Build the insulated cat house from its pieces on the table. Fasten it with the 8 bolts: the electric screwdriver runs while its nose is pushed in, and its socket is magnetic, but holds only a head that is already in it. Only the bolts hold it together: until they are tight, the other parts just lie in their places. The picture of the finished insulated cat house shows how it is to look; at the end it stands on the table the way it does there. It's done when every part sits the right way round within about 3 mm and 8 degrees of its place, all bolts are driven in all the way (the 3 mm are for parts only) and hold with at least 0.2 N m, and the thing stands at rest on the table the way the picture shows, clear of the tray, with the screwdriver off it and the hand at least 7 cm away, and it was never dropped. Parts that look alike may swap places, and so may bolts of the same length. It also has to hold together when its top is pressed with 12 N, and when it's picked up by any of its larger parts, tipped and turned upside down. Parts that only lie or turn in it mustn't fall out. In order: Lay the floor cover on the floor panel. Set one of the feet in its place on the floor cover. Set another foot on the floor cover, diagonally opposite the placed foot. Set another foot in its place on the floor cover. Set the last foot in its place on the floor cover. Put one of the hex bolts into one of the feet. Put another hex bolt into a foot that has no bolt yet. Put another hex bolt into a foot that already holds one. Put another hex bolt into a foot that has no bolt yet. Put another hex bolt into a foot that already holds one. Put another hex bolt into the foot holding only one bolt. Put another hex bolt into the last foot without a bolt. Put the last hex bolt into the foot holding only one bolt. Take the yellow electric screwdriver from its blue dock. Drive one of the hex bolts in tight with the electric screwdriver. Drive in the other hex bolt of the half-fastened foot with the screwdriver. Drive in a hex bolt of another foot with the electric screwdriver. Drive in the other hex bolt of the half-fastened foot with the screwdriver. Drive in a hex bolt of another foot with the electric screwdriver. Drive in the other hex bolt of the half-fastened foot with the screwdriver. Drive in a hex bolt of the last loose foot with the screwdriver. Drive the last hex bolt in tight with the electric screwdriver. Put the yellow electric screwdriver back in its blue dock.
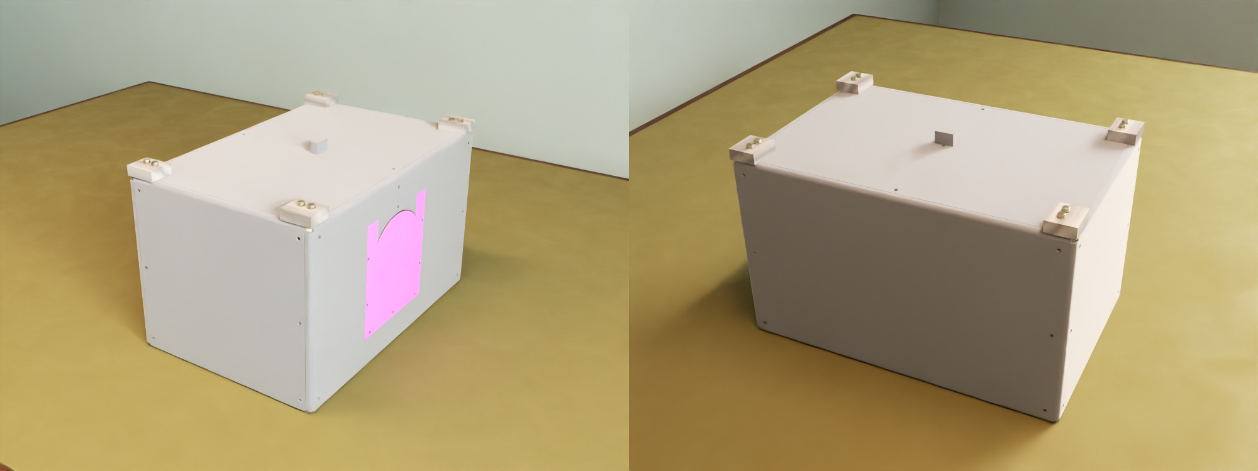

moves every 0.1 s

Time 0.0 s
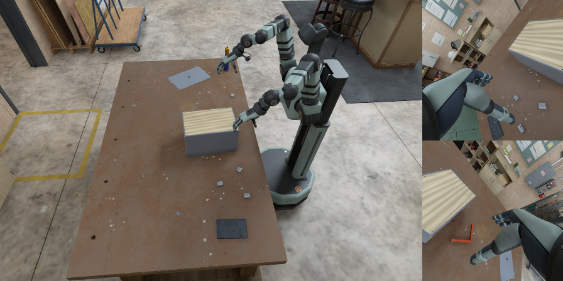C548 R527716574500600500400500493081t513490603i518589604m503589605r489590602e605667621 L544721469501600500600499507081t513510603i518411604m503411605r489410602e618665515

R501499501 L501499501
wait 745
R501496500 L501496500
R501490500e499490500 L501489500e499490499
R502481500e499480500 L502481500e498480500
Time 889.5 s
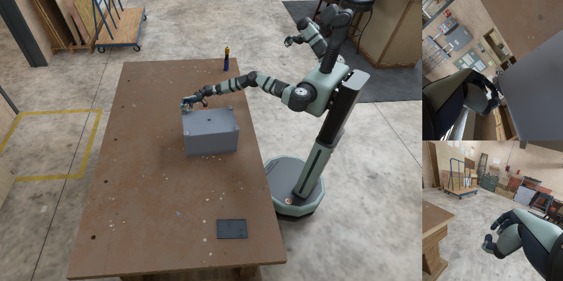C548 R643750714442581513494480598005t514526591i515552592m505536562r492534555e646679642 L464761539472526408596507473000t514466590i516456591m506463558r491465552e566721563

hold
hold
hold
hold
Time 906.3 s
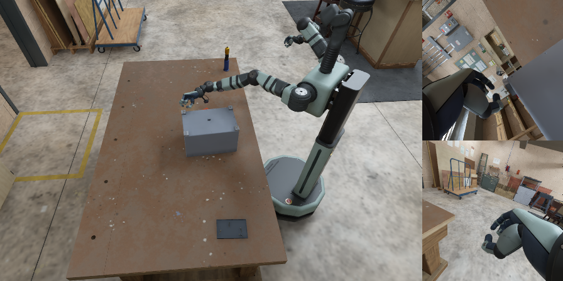C548 R643750714442581513494480598005t514526591i515552592m505536562r492534555e645679642 L465757544472526408596507473005t515473590i515448591m506463562r491466555e568720565

hold
hold
hold
hold
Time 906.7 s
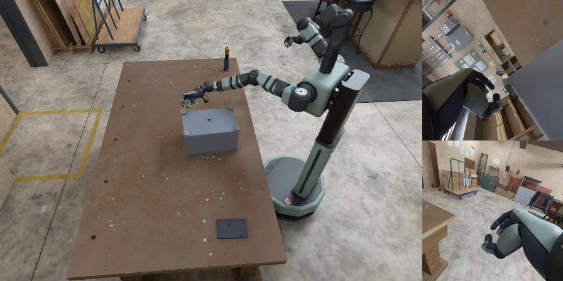C548 R643750714442581513494480598005t514526591i515552592m505536562r492534555e645679642 L465757544472526408596507473005t515473590i515448591m506463562r491466555e568720565

hold
hold
hold
hold
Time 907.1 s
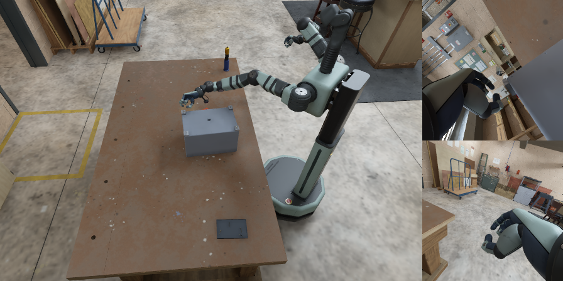C548 R643750714442581513494480598005t514526591i515552592m505536562r492534555e645679642 L465757544472526408596507473005t515473590i515448591m506463562r491466555e568720565

hold
hold
hold
hold
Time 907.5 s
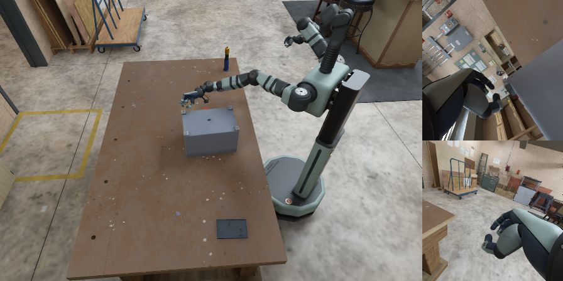C548 R643750714442581513494480598005t514526591i515552592m505536562r492534555e645679642 L465757544472526408596507473005t515473590i515448591m506463562r491466555e568720565

hold
hold
hold
hold
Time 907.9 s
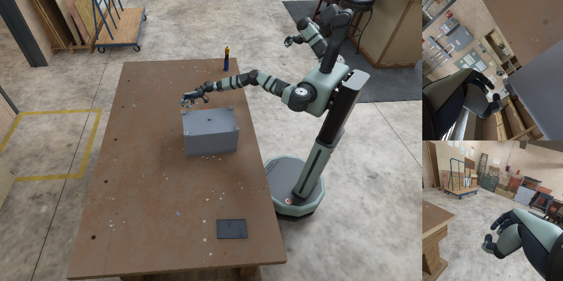C548 R643750714442581513494480598005t514526591i515552592m505536562r492534555e645679642 L465757544472526408596507473005t515473590i515448591m506463562r491466555e568720565

hold
hold
hold
hold
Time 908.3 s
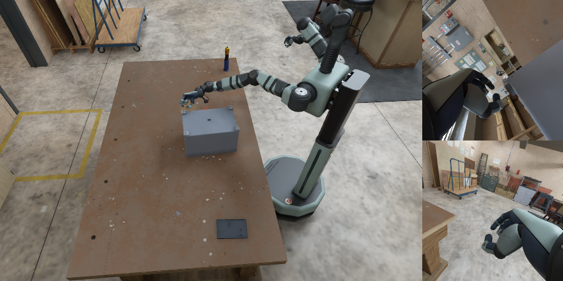C548 R643750714442581513494480598005t514526591i515552592m505536562r492534555e645679642 L465757544472526408596507473005t515473590i515448591m506463562r491466555e568720565

hold
hold
hold
hold
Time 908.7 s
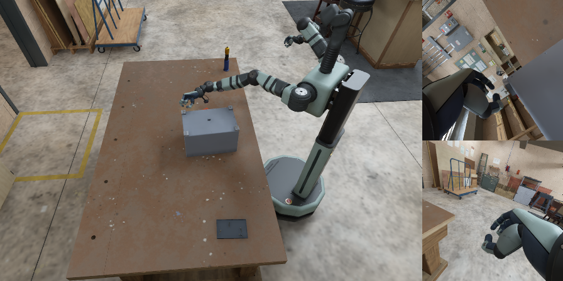C548 R643750714442581513494480598005t514526591i515552592m505536562r492534555e645679642 L465757544472526408596507473005t515473590i515448591m506463562r491466555e568720565

hold
hold
hold
hold
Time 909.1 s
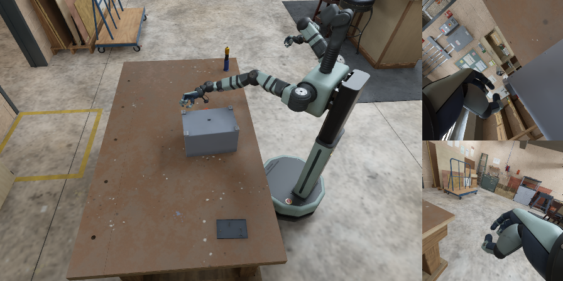C548 R643750714442581513494480598005t514526591i515552592m505536562r492534555e645679642 L465757544472526408596507473005t515473590i515448591m506463562r491466555e568720565

hold
hold
hold
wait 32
L501497499501499500500
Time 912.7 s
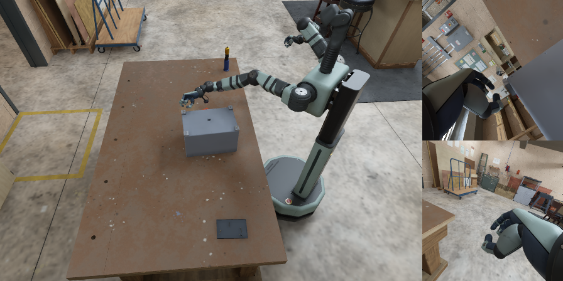C548 R643750714442581513494480598005t514526591i515552592m505536562r492534555e645679642 L465757544472526408596507473005t515473590i515448591m506463562r491466555e568720565

L501493498502498501500
L501487497505497503500
L503481494508495506500
L505476492510492508500
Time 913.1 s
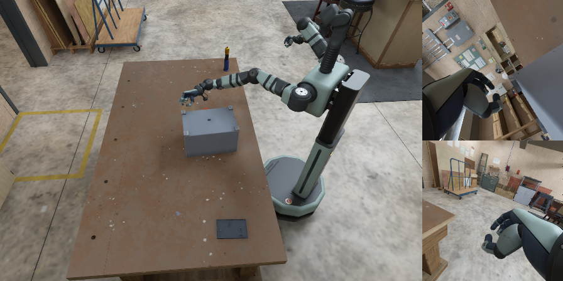C548 R643750714442581513494480598005t514526591i515552592m505536562r492534555e645679642 L465753543475531408597512478005t515473590i515448591m506463562r491466555e567716565

L508475491511490509500
L509478490512490510500
L510482489513489510500
L510487488513489510500t500499500
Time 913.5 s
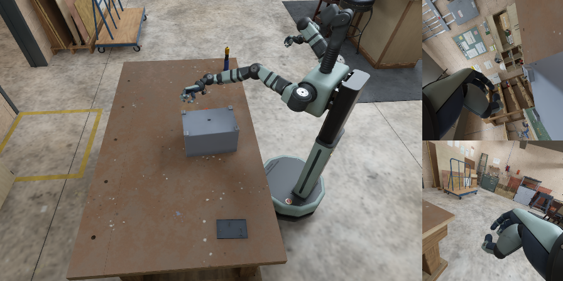C548 R643750714442581513495480598005t514526591i515552592m505536562r492534555e645679642 L469744540483543412596528495005t515473590i515448591m506463562r491466555e568709565

L510489486513489510500t500496499i500503499
L511491485512488510500t501492497i501506497m500500497r500500497
L511493485512488510500t501489495i502510495
L511495485512488511500t501491496
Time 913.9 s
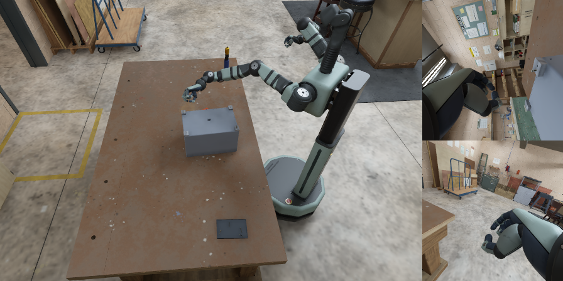C548 R643750714442581513494480598005t514526591i515552592m505536562r492534555e645679642 L473741535490557418590541517000t515466588i516453589m506463560r491466553e568703564

L512495485512488511500t499505503i499496503m500500502r500500502
L513496484511488510500
L513497484511488509500
L513500483511487510500
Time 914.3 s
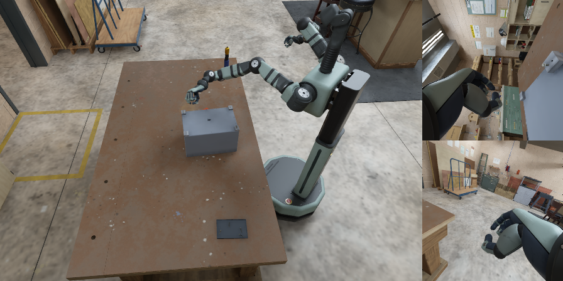C548 R643750714442581513494480598005t514526591i515552592m505536562r492534555e645679642 L478740529494568427578549539001t514470590i515450591m506463562r491466555e568698563

L512501483511487510500
L511501483511487510500
L511501483511487509500
L512502483511487509500
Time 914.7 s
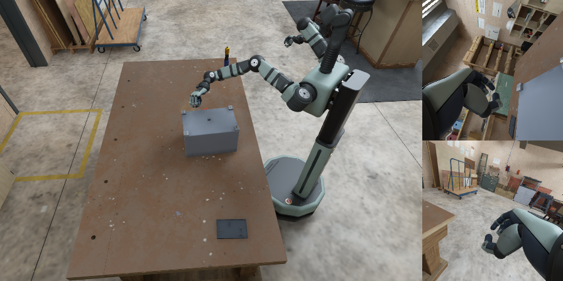C548 R643750714442581513494480598005t514526591i515552592m505536562r492534555e645679642 L483741523496578438561551560002t514471590i515449592m506463562r491466555e566693560

L513504482510487510500
L514504482510486510500
L514504482510486509500
L514505483509487508500
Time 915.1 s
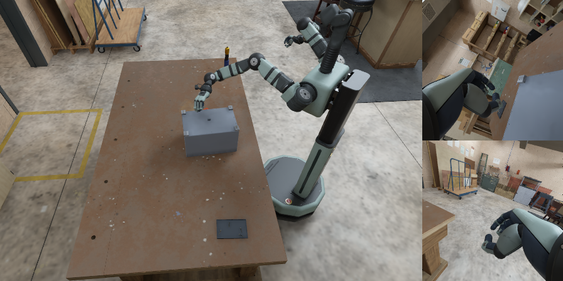C548 R643750714442581513494480598005t514526591i515552592m505536562r492534555e645679642 L488743517495586450541548578002t514471590i515449592m506463562r491466555e564688555

L513506484508488507500
L510505488507491505500
L508503491505493504500
L505501495
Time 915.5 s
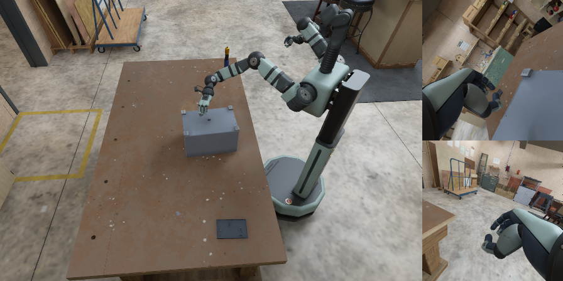C548 R643750714442581513494480598005t514526591i515552592m505536562r492534555e645679642 L492745512494590457527543586002t514471590i515449592m506463562r491466555e563684551

L502500497501498501500
hold
L501500499500500500500
hold
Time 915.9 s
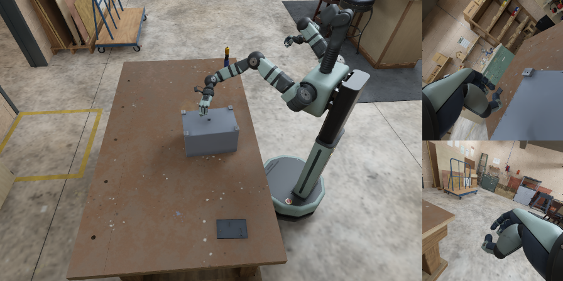C548 R643750714442581513494480598005t514526591i515552592m505536562r492534555e645679642 L492745512494591458523542588002t514471590i515449592m506463562r491466555e563683550

hold
L501499499
B499502501
B496510507
B492522516
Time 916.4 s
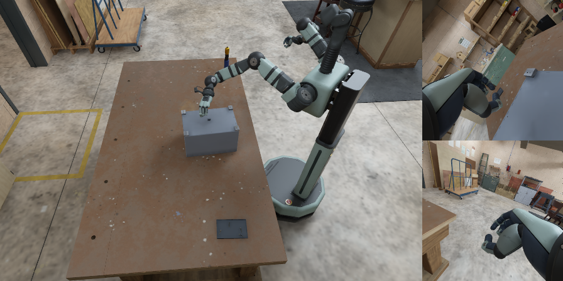C548 R640751713442581512493481598005t514526591i515552592m505536562r492534555e644679640 L492745508494590457523543588002t514471590i515449592m506463562r491466555e562683548

B486536525
B482547533
B478554538
B476558541
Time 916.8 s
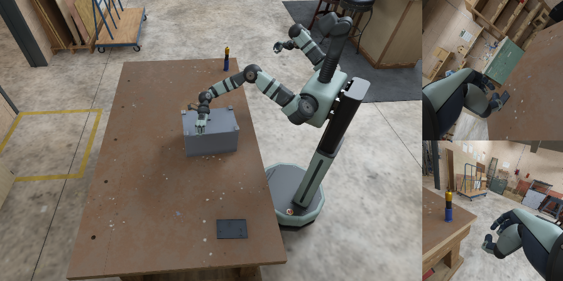C548 R615750687442581507484480597005t514526591i515552592m505536562r492534555e629679619 L488746469499591458514542590002t514471590i515449592m506463562r491466555e555683520

B476558541
B478556540
B480549535
B484540528
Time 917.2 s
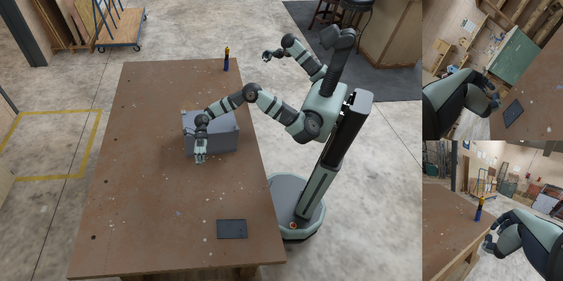C548 R593750658441581501473480594005t514526591i515552592m505536562r492534555e613679591 L490746428503591458504542591002t514471590i515449592m506463562r491466555e551683485

B489528520
B494516511
hold
hold
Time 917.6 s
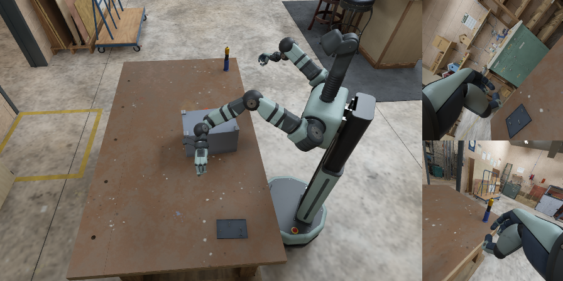C548 R588750650441581499471480593005t514526591i515552592m505536562r492534555e608679581 L491745417505591458502542591002t514471590i515449592m506463562r491466555e550683473

hold
hold
hold
hold
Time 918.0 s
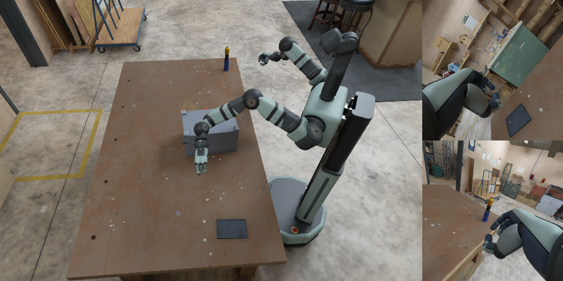C548 R588750651441581499471480593005t514526591i515552592m505536562r492534555e608679581 L491745418505591458502542591002t514471590i515449592m506463562r491466555e550683473

hold
hold
hold
hold
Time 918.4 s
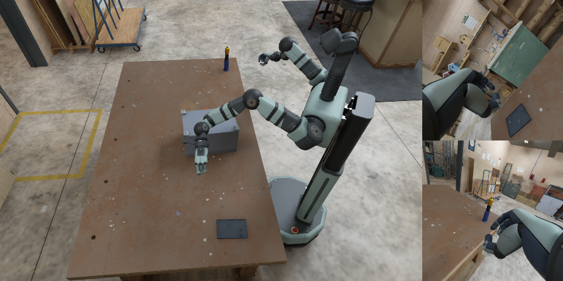C548 R588750651441581499471480594005t514526591i515552592m505536562r492534555e608679581 L491745418505591458502542591002t514471590i515449592m506463562r491466555e550683473

hold
hold
L502500499
L503501497501498501500
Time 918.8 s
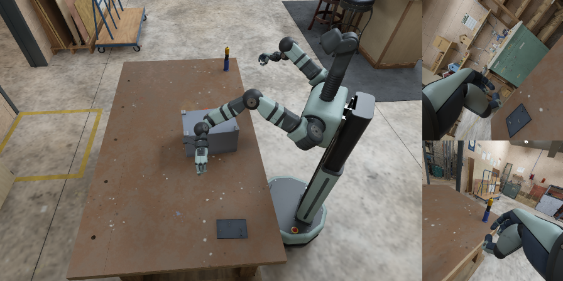C548 R588750651441581499471480593005t514526591i515552592m505536562r492534555e608679581 L492745418504591458501542591002t514471590i515449592m506463562r491466555e550683473

L506503495502496503500
L510505492503493505500
L513507490505489507500
L516508488506486508500
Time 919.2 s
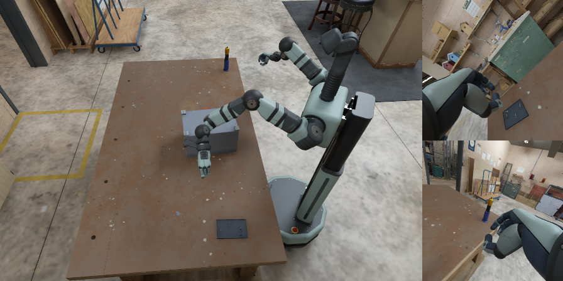C548 R588750651441581499471480593005t514526591i515552592m505536562r492534555e608679581 L495748415502593464487536592002t514471590i515449592m506463562r491466555e550681469

L518511486506485509500
L519512485506484509500
L519513485507484509500
L519513484507484508500
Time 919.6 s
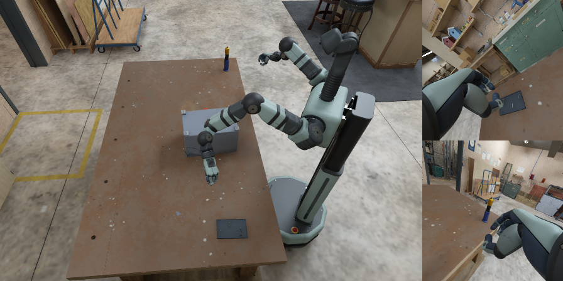C548 R588750651441581499471480593005t514526591i515552592m505536562r492534555e608679581 L502753410498596471465526590002t514471590i515449592m506463562r491466555e549678459

L519515484506483508500
L518516484506483507500
L518517484506483507500
L519519484506483506500
